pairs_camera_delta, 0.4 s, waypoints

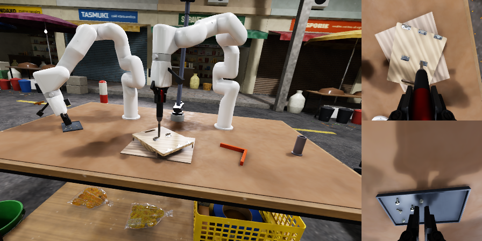R -649 1 958, 17 88 44, -50 -30 81, 8. L -90 -102 739, -7 95 31, -47 24 -85, 29. Camera 391, 7 -95 -32

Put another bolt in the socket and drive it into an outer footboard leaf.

R: position x=+1 y=+1 z=+0 rotation rx=-0.1 ry=-0.2 rz=+0.0 grip=+1 | L: position x=+0 y=-1 z=+0 grip=-14
